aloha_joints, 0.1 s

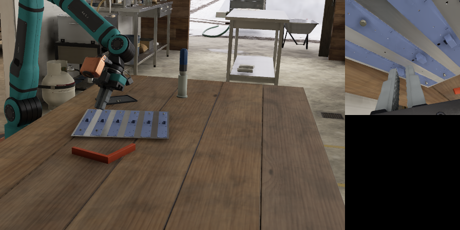R joints 40 8 110 -37 63 102, 479 -512 55, -30 -45 -84, 83 -56 0, 11. Base. Camera 667 -2103 502, 4 96 -29, 100 -3 3
[0.703, 0.138, 1.921, -0.652, 1.098, 1.773, 0.10, 0.000, 0.000, 0.000]

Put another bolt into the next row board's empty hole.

[0.674, 0.102, 1.943, -0.480, 1.180, 1.873, 0.10, 0.000, 0.000, 0.000]
